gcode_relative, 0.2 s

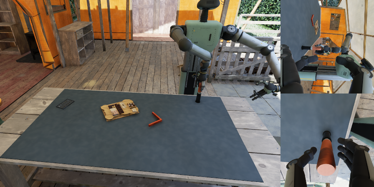R 281 23 160, 0 0 -100, -99 -16 0, 57, tips 0 -39 145, 23 37 147, 0 37 147, -23 37 146. L 449 409 269, -1 -100 0, 0 0 100, 43, tips 0 31 129, 23 -100 131, 0 -30 130, -23 -102 129. Base. Camera 1807 -403 987, -85 -8 -52, -9 100 0

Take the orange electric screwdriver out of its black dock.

T1 G91 G1 X-0.2 Y1.3 Z-17.4 A0.0 B0.0 C0.0 S57.8
T2 G91 G1 X0.0 Y0.0 Z0.0 A0.0 B0.0 C0.0 S43.8
